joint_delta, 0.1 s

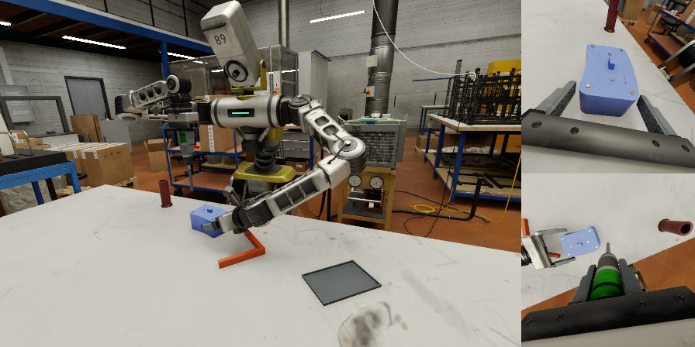R joints 98 37 -76 126 -74 101 -75, 310 -105 266, 1 0 -100, -23 -97 0, 35. L joints 59 44 -94 90 -38 51 -102, 355 41 41, -30 -85 -42, -94 33 0, 100. Torso joints 380. Base. Camera 934 492 406, -86 -44 -28, -44 90 -5

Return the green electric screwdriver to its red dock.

R505609528553536522510490 L513528510504507531500500
